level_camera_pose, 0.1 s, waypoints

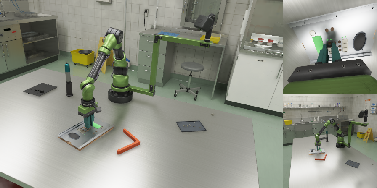R -230 669 949, 0 100 0, -57 0 -82, 16. Camera 703, 3 44 90, 100 -7 0
R442667487500600500443500418016

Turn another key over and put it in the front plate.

R442669487500600501442500418013
